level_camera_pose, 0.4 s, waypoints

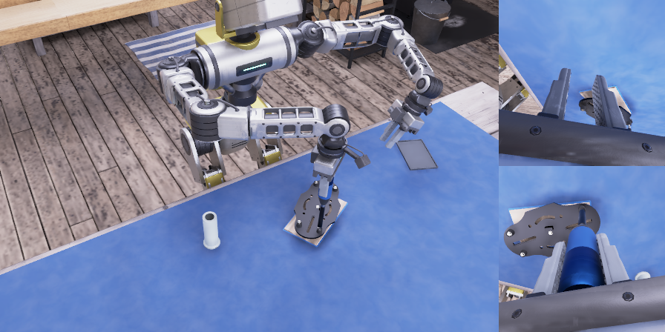R 196 873 874, 1 100 -1, -44 0 -90, 34. L 433 971 1175, -45 89 -13, 28 0 -96, 26. Base. Camera 1854, 0 68 74, 100 0 0
R549718468501600499456500410034 L608743544455589487528500404026 B500500500

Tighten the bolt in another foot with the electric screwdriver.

R549719469501600499431500427000 L608743544454588487528500404026 B500500501
